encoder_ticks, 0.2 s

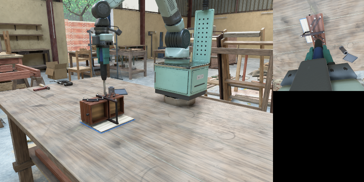R joints -5 30 -19 100 12 52 -21, 480 -111 285, 0 0 -100, 2 -100 0, 31. Camera 1030 668 389, -68 -69 -26, -71 70 -1
1994,2393,1828,3180,2184,2643,1809,31

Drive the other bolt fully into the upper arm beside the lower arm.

1996,2396,1829,3184,2186,2634,1807,0
